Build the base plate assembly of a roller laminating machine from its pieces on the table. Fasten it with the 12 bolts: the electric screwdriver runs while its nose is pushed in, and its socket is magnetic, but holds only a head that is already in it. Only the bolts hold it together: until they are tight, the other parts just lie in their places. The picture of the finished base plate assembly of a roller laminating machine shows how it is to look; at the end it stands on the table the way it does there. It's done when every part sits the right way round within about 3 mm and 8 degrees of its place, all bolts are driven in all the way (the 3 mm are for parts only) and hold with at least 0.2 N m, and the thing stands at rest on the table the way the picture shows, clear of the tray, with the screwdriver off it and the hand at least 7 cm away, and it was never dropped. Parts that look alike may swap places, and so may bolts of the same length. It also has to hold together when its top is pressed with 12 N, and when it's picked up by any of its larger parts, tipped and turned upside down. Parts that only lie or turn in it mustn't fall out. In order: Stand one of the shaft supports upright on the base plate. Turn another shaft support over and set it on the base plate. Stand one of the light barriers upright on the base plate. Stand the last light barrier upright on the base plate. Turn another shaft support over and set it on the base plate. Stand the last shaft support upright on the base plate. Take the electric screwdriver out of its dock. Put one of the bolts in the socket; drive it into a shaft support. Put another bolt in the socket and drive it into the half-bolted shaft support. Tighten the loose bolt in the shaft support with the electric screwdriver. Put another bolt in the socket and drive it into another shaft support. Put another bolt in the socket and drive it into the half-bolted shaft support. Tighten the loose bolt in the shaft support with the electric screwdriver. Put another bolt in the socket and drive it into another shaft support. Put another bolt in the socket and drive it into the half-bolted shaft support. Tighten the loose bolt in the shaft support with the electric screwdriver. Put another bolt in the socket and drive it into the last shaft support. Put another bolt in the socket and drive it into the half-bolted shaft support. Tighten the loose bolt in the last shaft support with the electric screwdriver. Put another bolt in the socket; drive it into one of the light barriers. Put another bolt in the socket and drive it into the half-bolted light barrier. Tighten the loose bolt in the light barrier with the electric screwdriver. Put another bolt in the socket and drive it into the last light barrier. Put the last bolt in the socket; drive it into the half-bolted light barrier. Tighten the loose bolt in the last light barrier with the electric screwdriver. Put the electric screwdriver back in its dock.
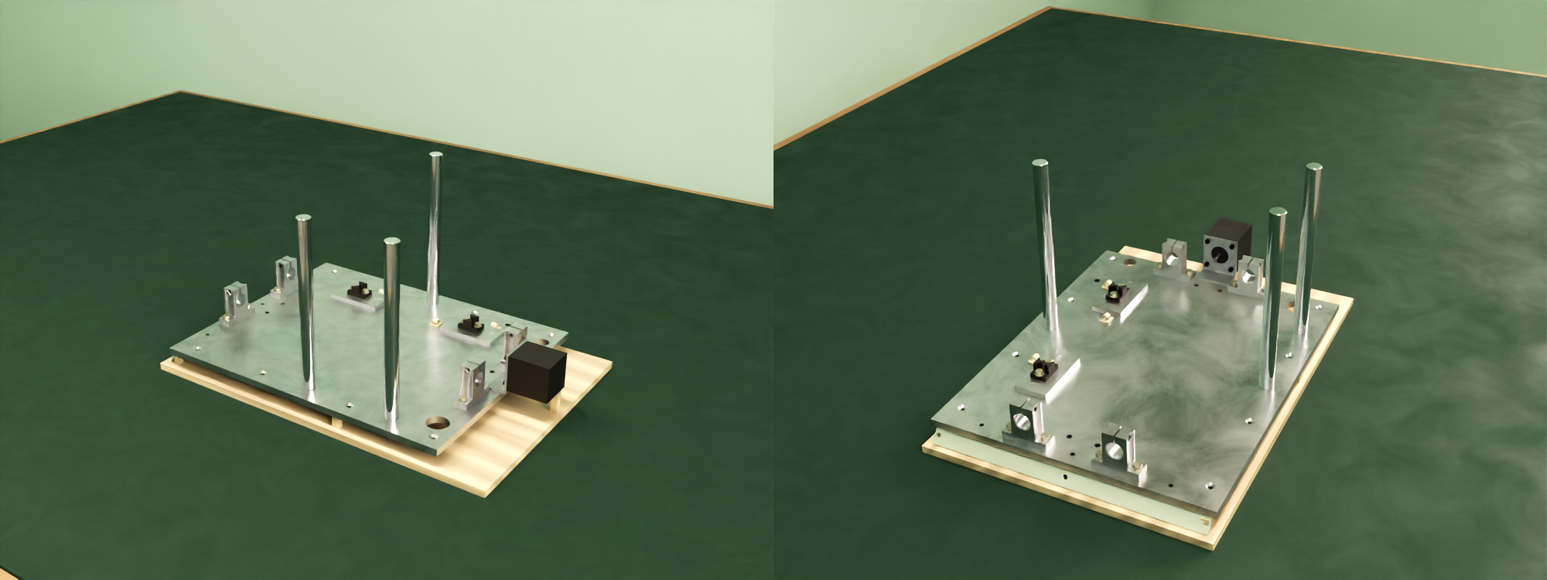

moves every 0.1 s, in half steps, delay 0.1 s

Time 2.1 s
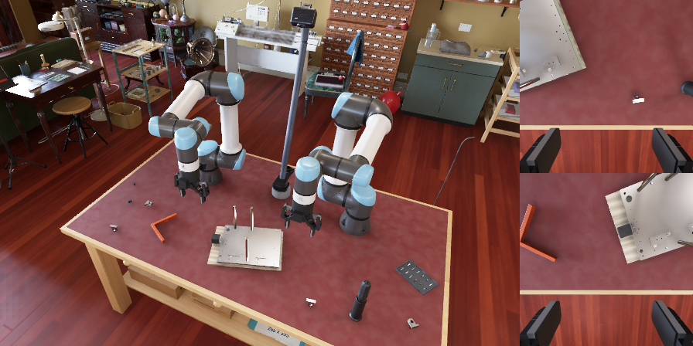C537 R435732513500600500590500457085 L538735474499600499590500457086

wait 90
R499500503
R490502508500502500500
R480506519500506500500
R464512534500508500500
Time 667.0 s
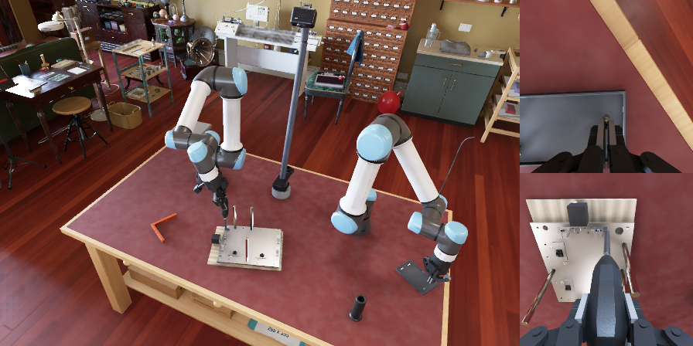C537 R464758533534594496510500599032 L680802470500600500547500412002

R499502496
R499502496
R499504498
R500504500
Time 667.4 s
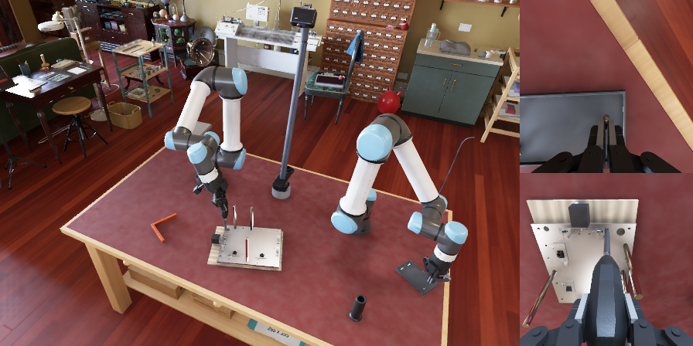C537 R464758532534594496510500599032 L680802470500600500547500412002

R500506500
R500506500
R500508500
R500508500
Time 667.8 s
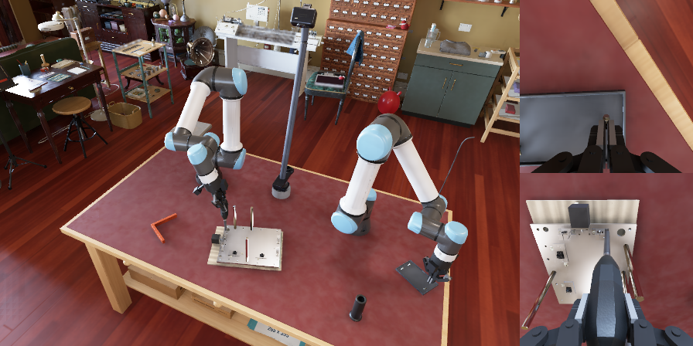C537 R464759532534594496510500599032 L680802470500600500547500412002

R500508500
hold
hold
hold
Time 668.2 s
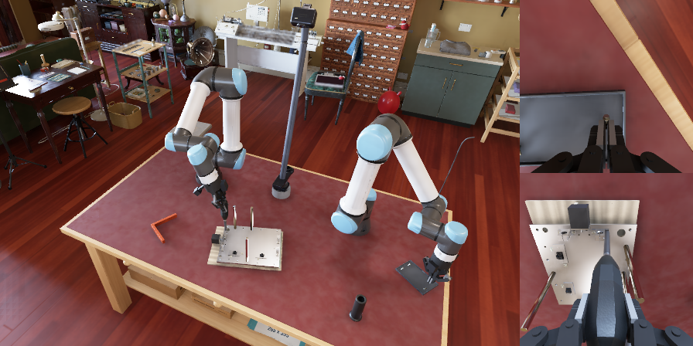C537 R464760532534594496510500599032 L680802470500600500547500412002

hold
R501506502
R501508502
hold
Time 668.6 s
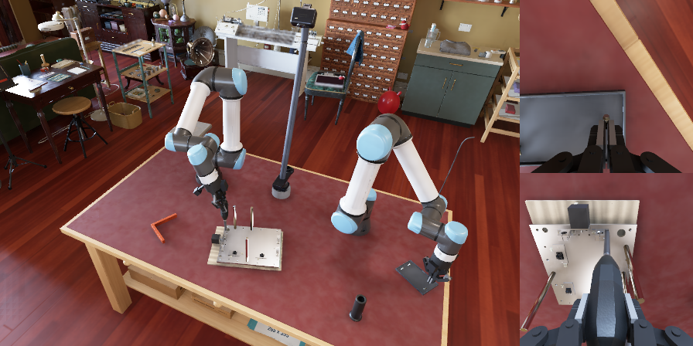C537 R464760532534594496510500599032 L680802470500600500547500412002

R500506500
hold
hold
hold
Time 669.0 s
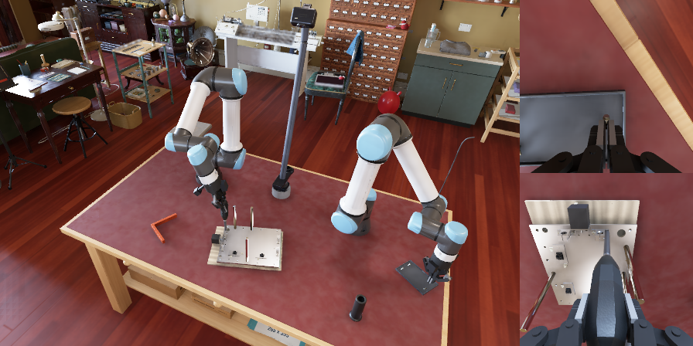C537 R464760532534594496510500599032 L680802470500600500547500412002

R500508500
hold
R500508500
R500510500
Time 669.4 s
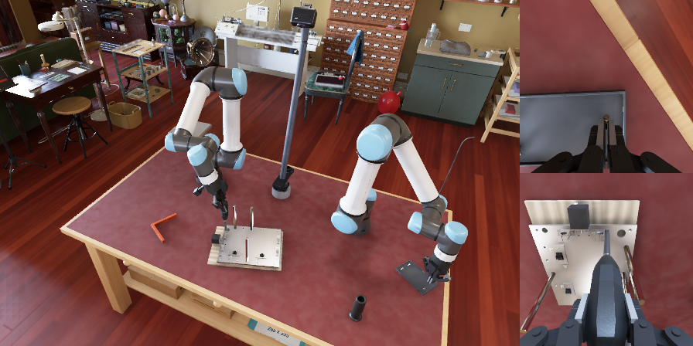C537 R464761532534594496510500599032 L680802470500600500547500412002

hold
hold
hold
R501508502
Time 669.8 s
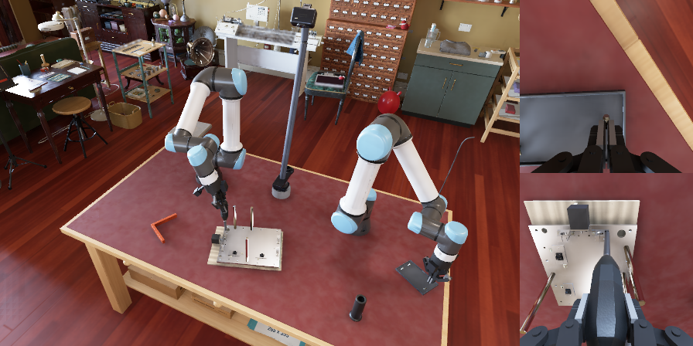C537 R464761532534594497510500599032 L680802470500600500547500412002

R501510502
hold
hold
hold
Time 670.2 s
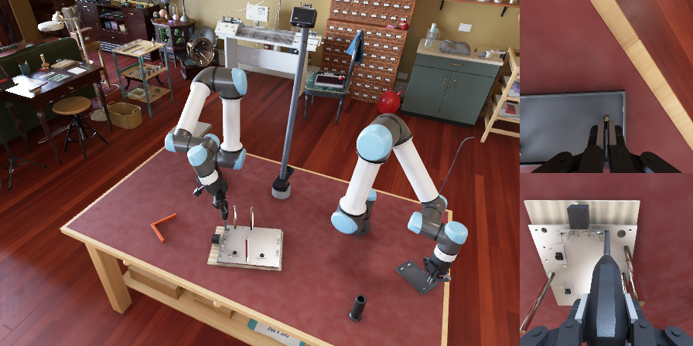C537 R464761532534594496510500600032 L680802470500600500547500412002

hold
hold
hold
hold
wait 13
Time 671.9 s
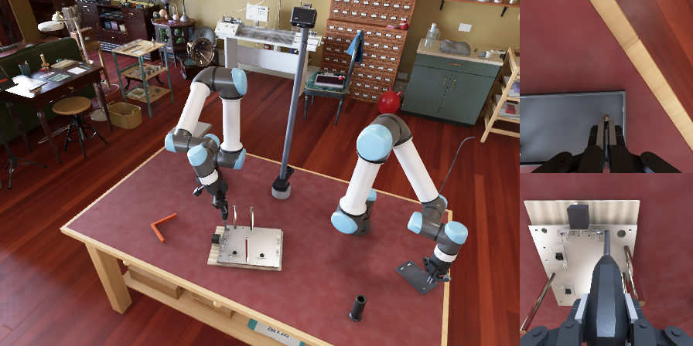C537 R464761532534594496510500599032 L680802470500600500547500412002

hold
hold
hold
hold
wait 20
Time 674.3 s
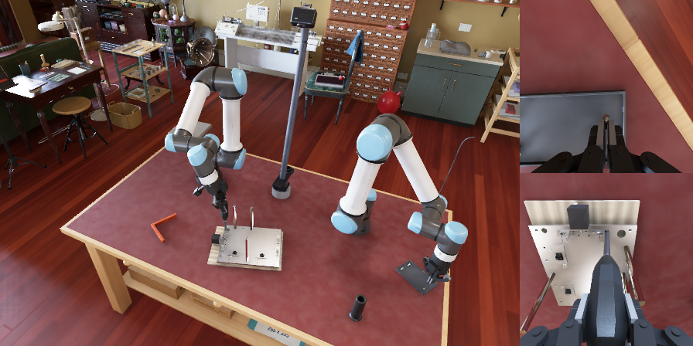C537 R464761532534594496510500599032 L680802470500600500547500412002

hold
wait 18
L496500501
L491502506
L484504513
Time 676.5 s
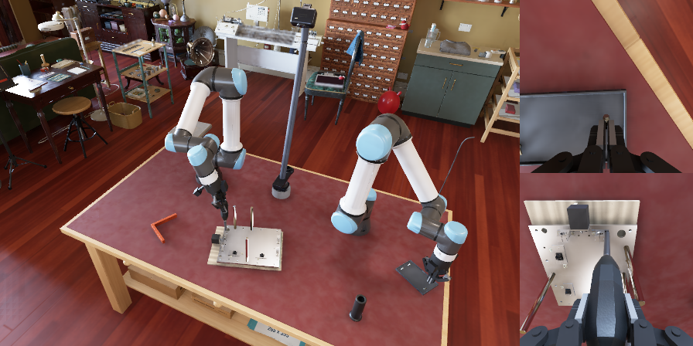C537 R464761532534594496510500599032 L679802470500600500547500412002

L478508520
L476510521
L478510515
L487512510
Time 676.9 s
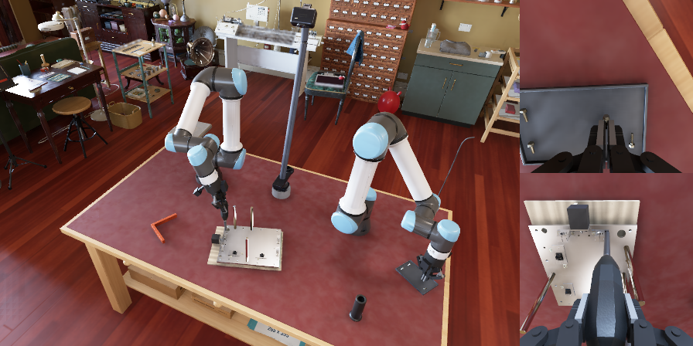C537 R464761532534594496510500599032 L674804474500600500547500412002

L495512504
L498510501
L500506500500500500504
L500504500
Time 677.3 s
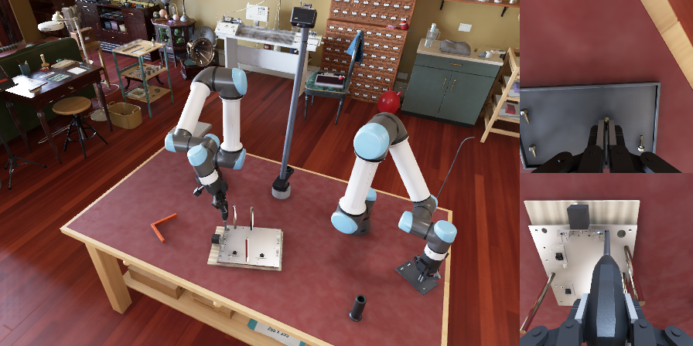C537 R464761532534594496510500599032 L673806475500600500547500412002

hold
L500500500
hold
hold
hold
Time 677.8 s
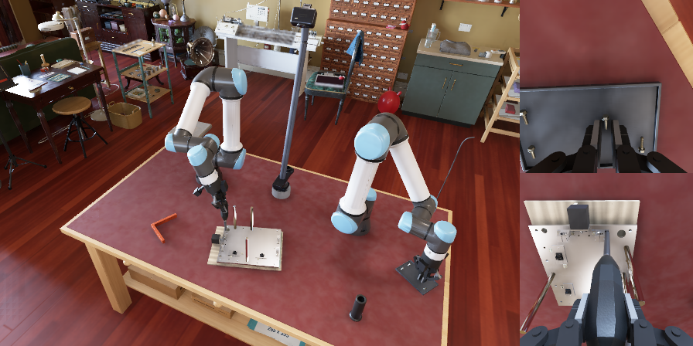C537 R464761532534594496510500599032 L673807475500600500547500412010

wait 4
L500498500
L500494500
L500490500
L500488500
L500490500
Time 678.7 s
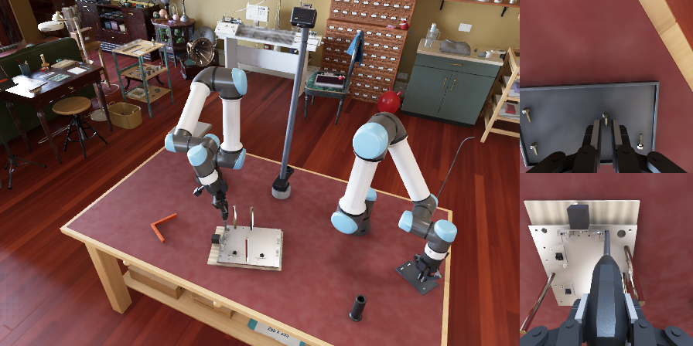C537 R464761532534594496510500599032 L673805475500600500547500412010

L500494500
hold
hold
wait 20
L500502500500494500500
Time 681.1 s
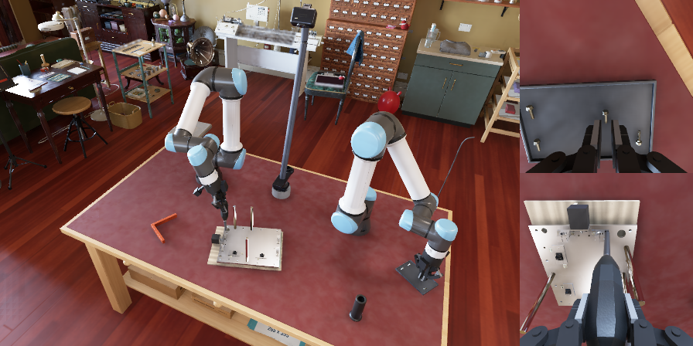C537 R464761532534594496510500599032 L673804475500600500547500412010

L500504500500490500500
L499508498500488500500
L499512498500490500500
L498512501502494499500
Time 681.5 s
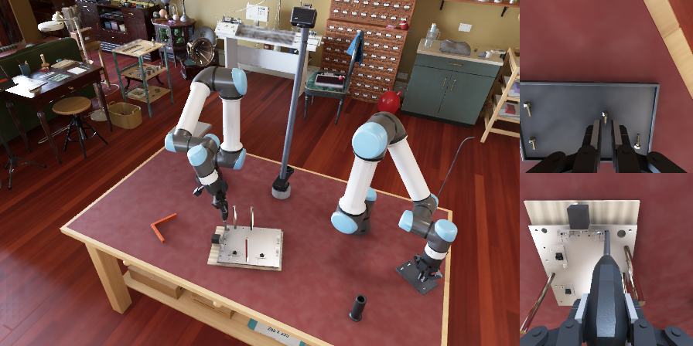C537 R464761532534594496510500599032 L673805474500600500553500415010

L500506500500498500503
L500502500500500500503
L500500500500500500494
hold
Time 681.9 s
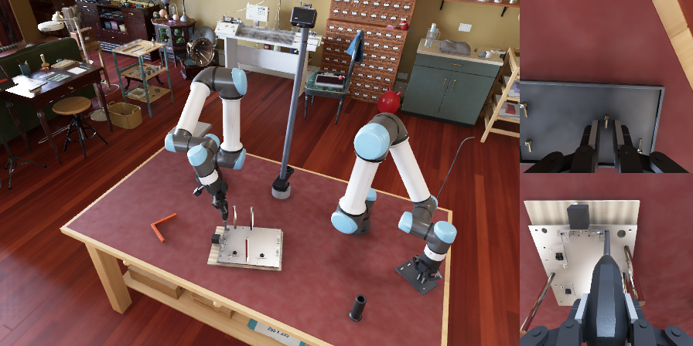C537 R464761532534594496510500599032 L673806475500600500555500416006

hold
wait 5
L503500503
L506500504
L505502502
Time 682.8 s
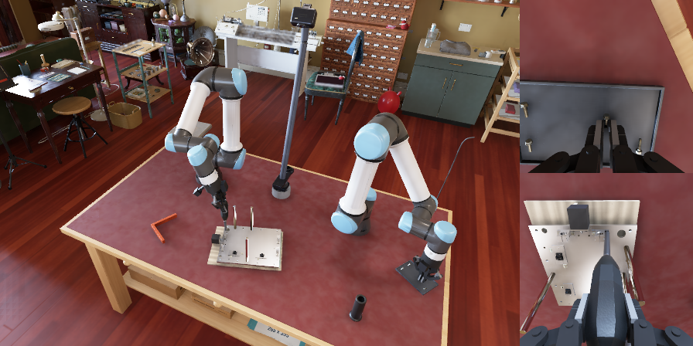C537 R464761532534594496510500599032 L673806475500600500555500416006

hold
L500502500
L498500501500500500504
L498500501500500500504
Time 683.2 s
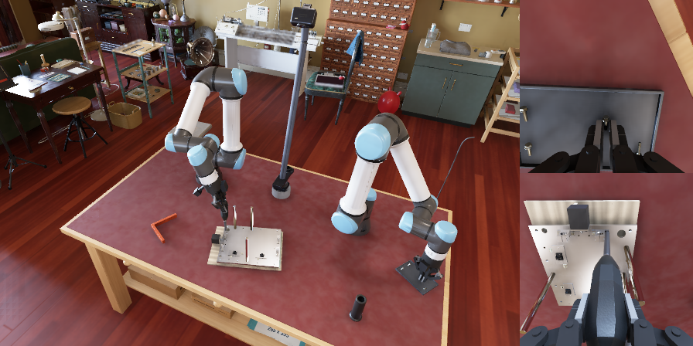C537 R464761532534594496510500599032 L674807475500600500555500416006

L500502500500500500496
hold
L500502500500500500497
L500502500
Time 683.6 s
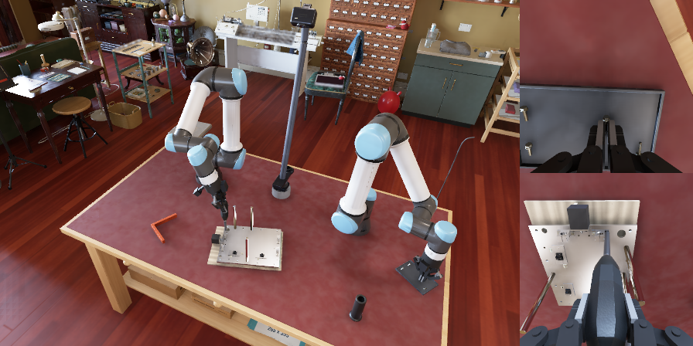C537 R464761532534594496510500599032 L674807475500600500555500416003

hold
hold
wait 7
L500498500
L500492500
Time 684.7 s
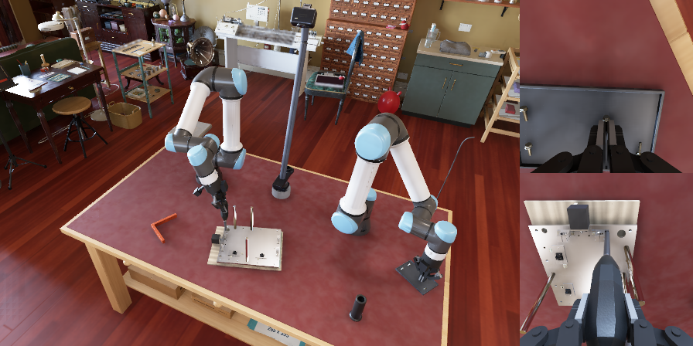C537 R464761532534594496510500599032 L674807475500600500555500416002

L500488500
L500486500
L500488500
L500490500
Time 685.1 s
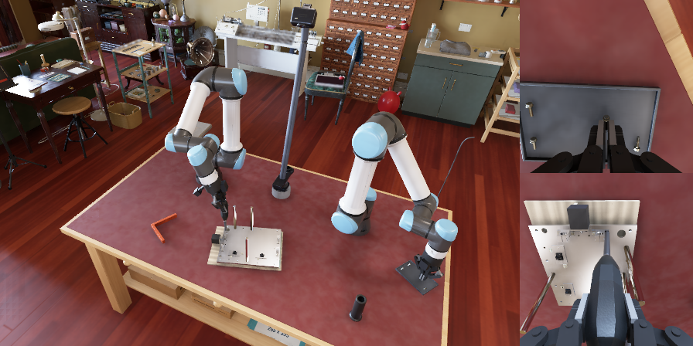C537 R464761532534594496510500599032 L674804475500600500555500416002

L500490500
L500492500
L500496500
hold
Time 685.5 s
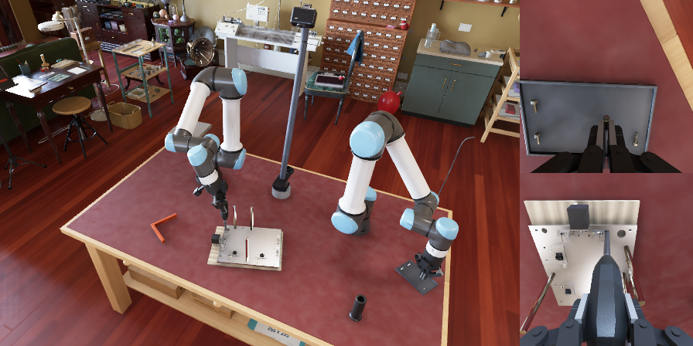C537 R464761532534594496510500599032 L674802475500600500555500416002

hold
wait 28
R500508500 L498498501
R500504500 L496494500501498502500
R500498500 L488488503502496506500
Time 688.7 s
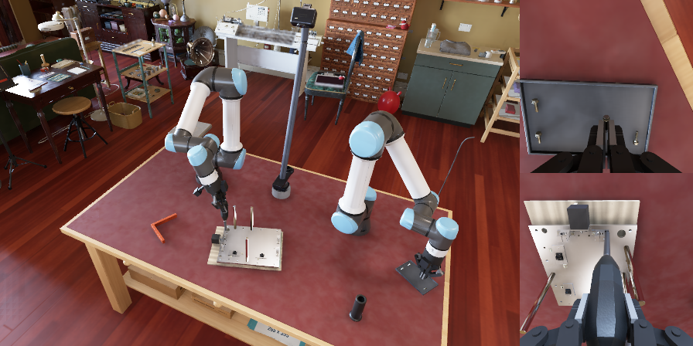C537 R464761532534594496510500599032 L673802475500600500555500416002

R501490502 L476482505506494510500
R501480502 L463476509509490516500
R500470500 L449470512513484521500
R504462499 L441470513515482522500
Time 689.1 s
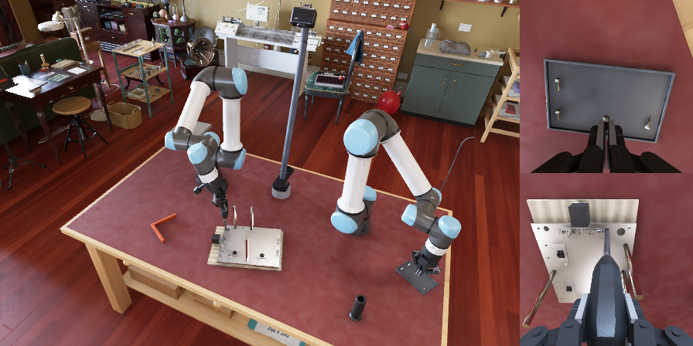C537 R464758532534594496510501599032 L667798477490599505560509420002

R512462497 L437470515518480523500
R527460493 L433470516522480523500
R545462488 L435472515524482523500
R560462484 L435474515525482520500
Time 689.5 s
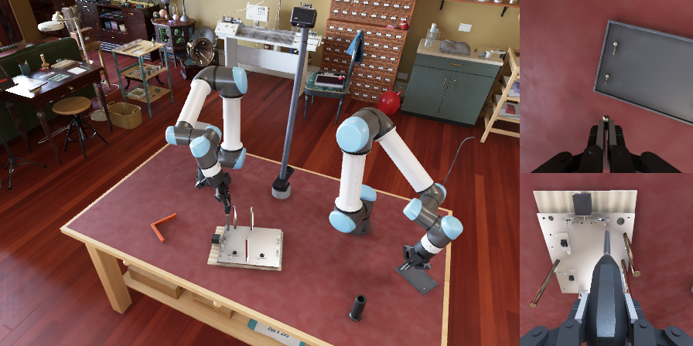C537 R468749531533594496510501599032 L653791480474595516568530433002

R577462482500500500500 L431476517528482517500
R585466481501500502500 L433480516529484514500
R589468479 L433482516531484513500
R593470480 L431482517532484511500
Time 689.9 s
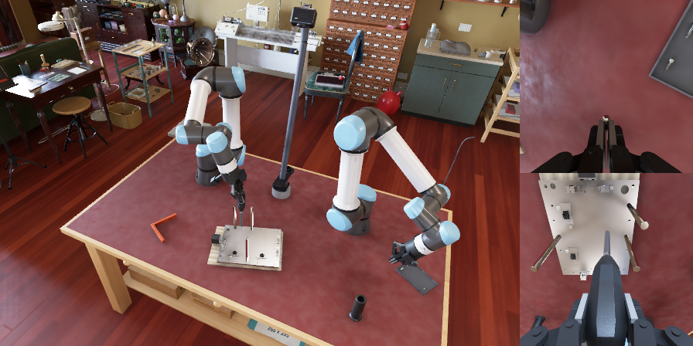C537 R486742527532595497510500599032 L638787484461587530571549450002

R591472480 L431482517533484508500
R592474478 L431484517533486506500
R594476477 L431486517534486504500
R595478479 L431488517536486503500
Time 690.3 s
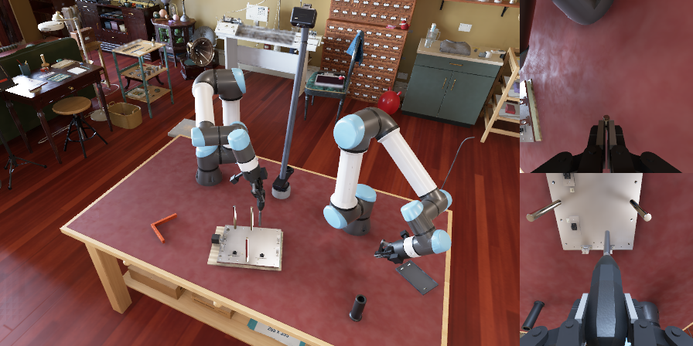C537 R506736522532595497510500599032 L623783487453576545573562472002

R595480479 L431490517535488501500
R594482477 L431490517536490498500
R592484478499500496500 L431492517535490497500
R587488480 L431494517535490495500
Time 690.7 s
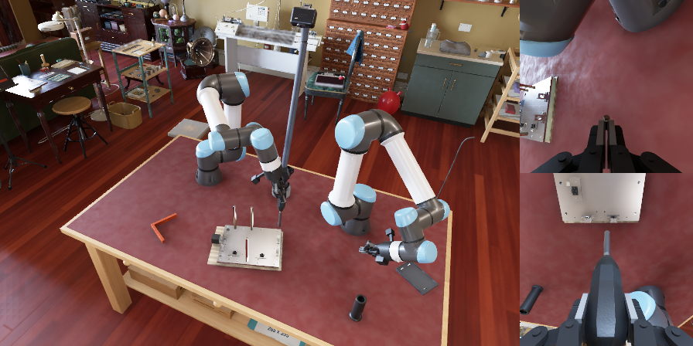C537 R527732517532595497510500599032 L608781491450563559576565495002

R577490482 L431494517534492493500
R557492486 L432496514534492493500
R537494491 L432498514533492491500
R521496494 L431500517534494488500
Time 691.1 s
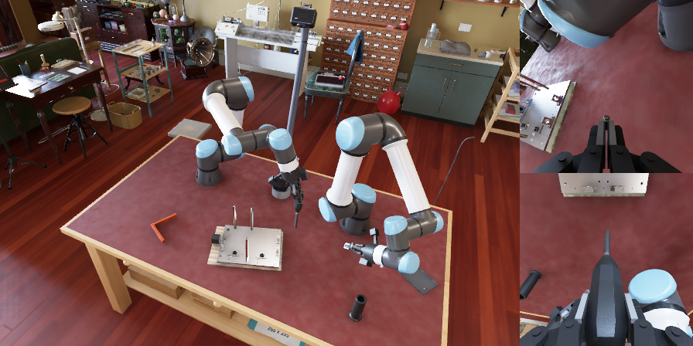C537 R543730514533594496510500599032 L593780495449550570580558516002

R507498497499500498500 L431500517533494487500
L433500516531494485500
L432502514531496485500
L431504515533496485500
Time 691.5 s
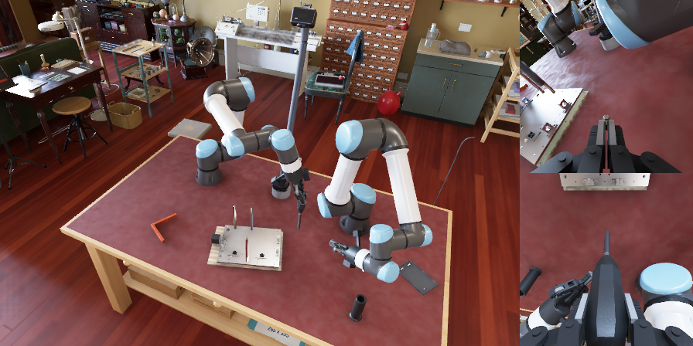C537 R544730514533594496510501599032 L578780498452537579585543531002

L433504516532498483500
L433506516531498481500
R500498500 L431508515531498481500
L435506515527498482500
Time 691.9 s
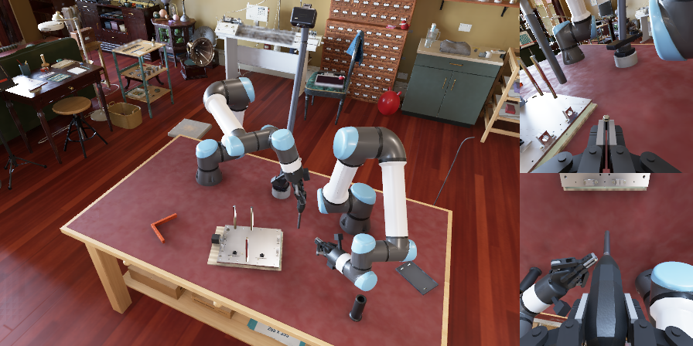C537 R544730514533594496510501599032 L563781502455524586589523540002

L438506517525500481500
L445504520522500485500
L455500522517500489500
L469494523510498494500
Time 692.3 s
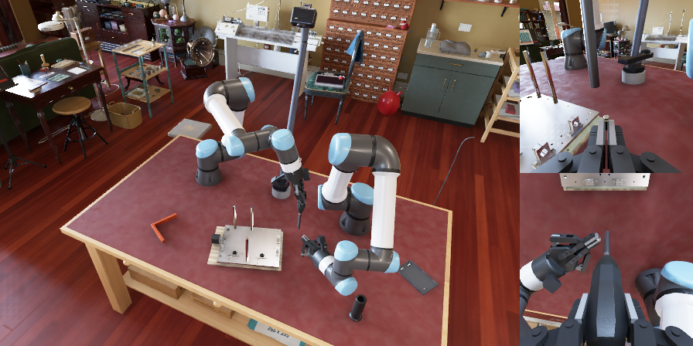C537 R544730514533594496510501599032 L550781506458514590591504542002

L479492523505498496500
L489492520
L493494516
L497496508
